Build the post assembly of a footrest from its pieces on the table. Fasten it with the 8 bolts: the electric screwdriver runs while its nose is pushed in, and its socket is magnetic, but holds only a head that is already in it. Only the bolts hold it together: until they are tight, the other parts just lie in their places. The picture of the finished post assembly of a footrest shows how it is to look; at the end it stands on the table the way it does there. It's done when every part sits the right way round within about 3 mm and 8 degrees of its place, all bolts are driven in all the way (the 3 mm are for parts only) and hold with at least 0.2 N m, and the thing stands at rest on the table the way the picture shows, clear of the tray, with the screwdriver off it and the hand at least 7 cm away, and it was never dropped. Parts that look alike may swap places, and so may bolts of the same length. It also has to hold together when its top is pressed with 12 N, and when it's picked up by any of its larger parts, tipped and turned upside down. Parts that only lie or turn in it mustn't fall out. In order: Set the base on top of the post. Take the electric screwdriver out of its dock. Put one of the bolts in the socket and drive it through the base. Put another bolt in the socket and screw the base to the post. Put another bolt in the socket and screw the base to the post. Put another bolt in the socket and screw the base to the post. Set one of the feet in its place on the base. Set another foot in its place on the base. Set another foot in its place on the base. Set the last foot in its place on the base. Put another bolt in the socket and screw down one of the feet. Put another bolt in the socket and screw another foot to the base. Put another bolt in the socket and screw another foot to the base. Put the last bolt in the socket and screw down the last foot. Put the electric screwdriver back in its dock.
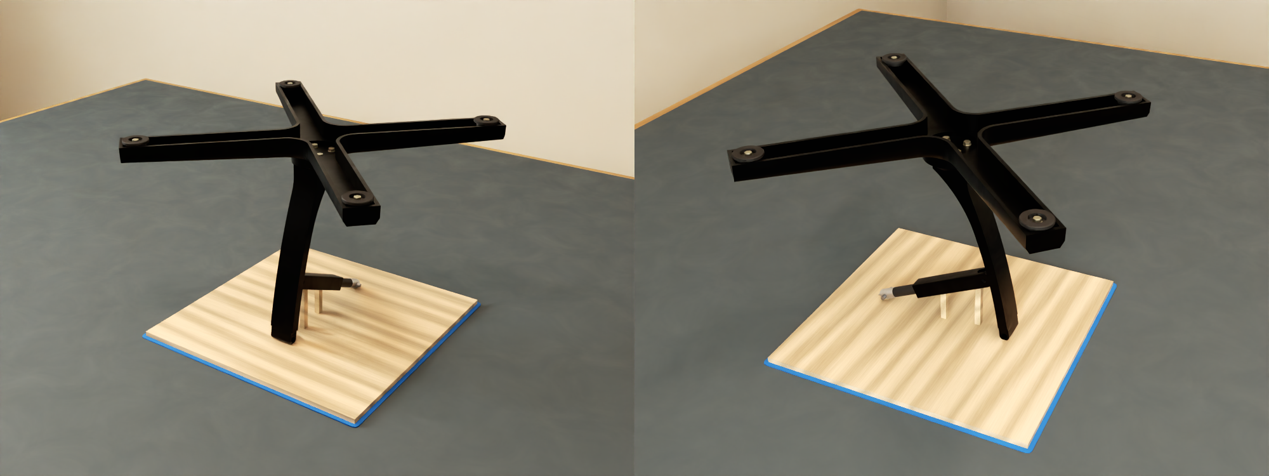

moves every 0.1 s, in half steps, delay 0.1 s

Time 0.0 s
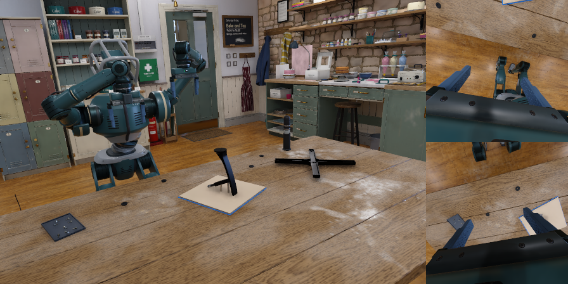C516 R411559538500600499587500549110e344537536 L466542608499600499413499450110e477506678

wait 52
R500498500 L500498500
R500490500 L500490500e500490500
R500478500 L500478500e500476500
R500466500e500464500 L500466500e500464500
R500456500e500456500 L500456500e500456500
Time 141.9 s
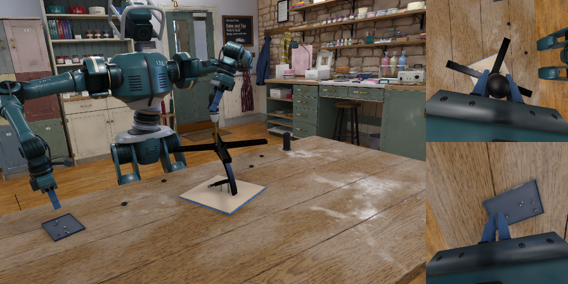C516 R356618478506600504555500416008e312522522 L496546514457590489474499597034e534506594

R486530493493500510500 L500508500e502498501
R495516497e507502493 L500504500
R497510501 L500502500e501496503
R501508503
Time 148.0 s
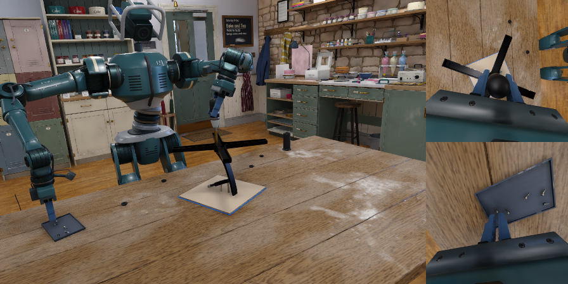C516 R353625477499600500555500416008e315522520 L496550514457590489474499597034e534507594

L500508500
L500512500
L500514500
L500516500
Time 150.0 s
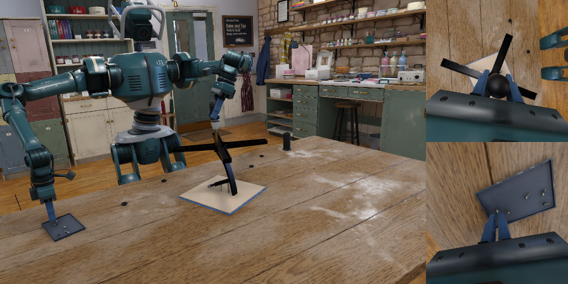C516 R353624477499600500555500416008e315522520 L496552514458590489474499597034e534508594

L500516500
hold
hold
hold
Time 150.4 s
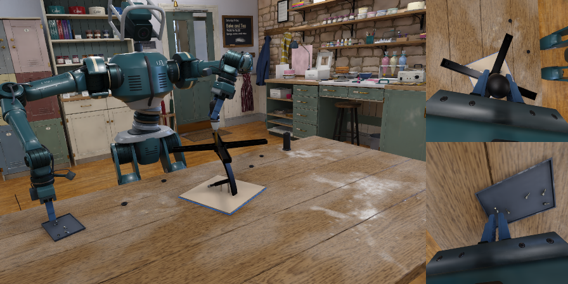C516 R353624477499600500555500416008e315522520 L496552514458590489474500597034e534508594

hold
hold
hold
hold
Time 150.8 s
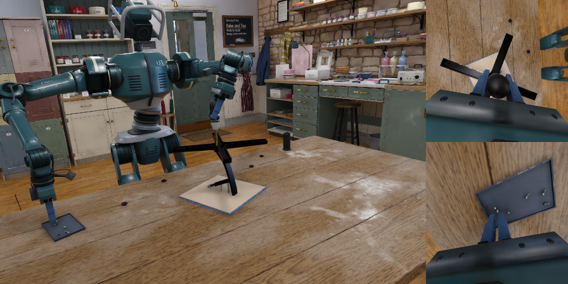C516 R353624477499600500555500416008e315522520 L496552514458590489474499597034e534508594

hold
hold
hold
hold
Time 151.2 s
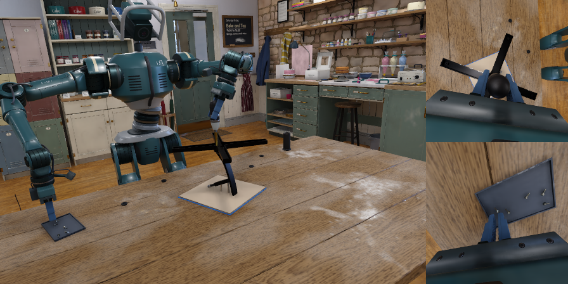C516 R353624477499600500555500416008e315522520 L496553514458590489474499597034e534508594

hold
hold
hold
hold
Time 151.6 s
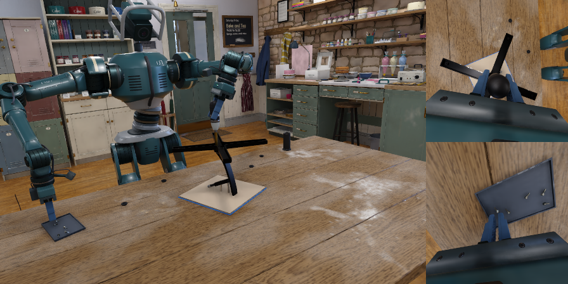C516 R353624477499600500555500416008e315522520 L496553514458590489474499597034e534508594

hold
hold
hold
L500512500500500500500
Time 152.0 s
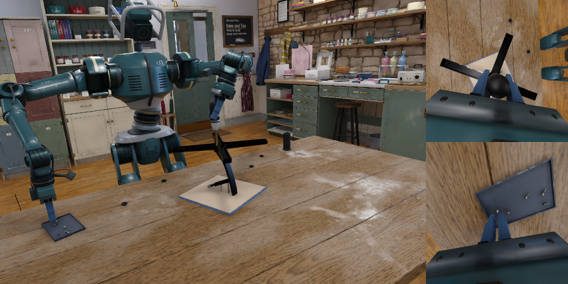C516 R353624477499600500555500416008e315522520 L496553514458590489474499596034e534508594

hold
hold
hold
hold
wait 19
